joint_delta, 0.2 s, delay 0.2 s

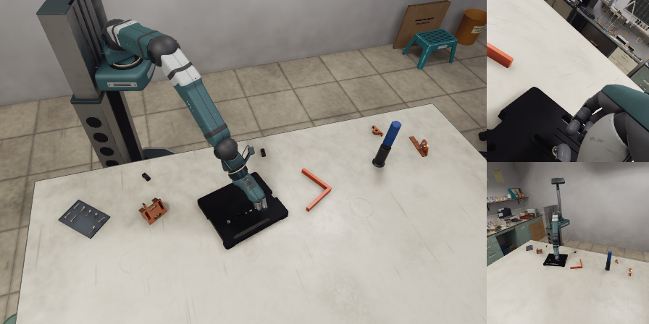R joints 49 69 64 5 10, 569 -551 39, 14 -1 -99, 54 -83 8, 6, tips 18 31 106, 18 63 108, 6 43 74. Torso joints 636. Base. Camera 508 -1207 1047, 1 65 -76, 100 -1 0

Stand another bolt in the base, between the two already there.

R505484511506498501i500500500m500500500
